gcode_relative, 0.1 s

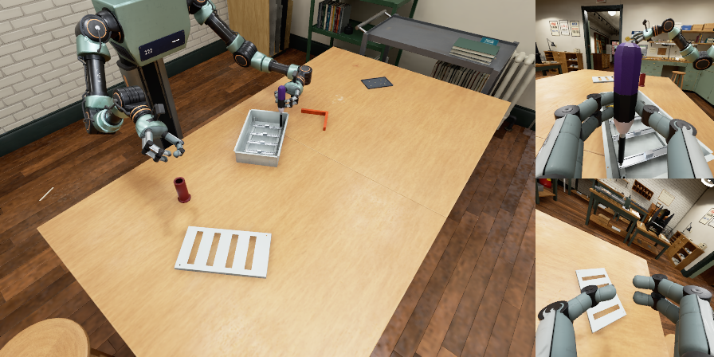R 701 -400 305, 92 -14 -36, 6 -87 49, 20, tips 0 -19 129, 12 18 131, -12 18 131. L 608 210 148, 21 -98 -5, -98 -21 1, 24, tips 0 21 145, 12 -20 146, -12 -20 146. Base. Camera 1311 -708 877, -45 52 -72, 76 65 -1

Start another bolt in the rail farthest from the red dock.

T2 G91 G1 X-0.4 Y-0.2 Z-1.4 A0.0 B0.0 C0.0 S9.3
